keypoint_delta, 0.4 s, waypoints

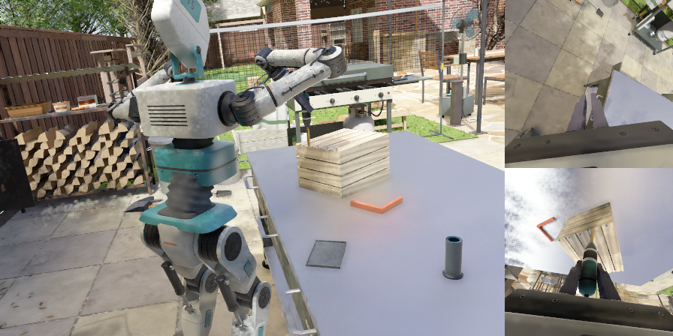R 187 279 1641, 57 81 10, -17 0 99, 34. L -323 313 2045, 18 87 46, 74 -43 52, 12. Base. Camera 1380, -3 29 96, 99 11 0

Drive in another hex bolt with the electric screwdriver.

R501505500492502534504502466 L500500500 B500500500
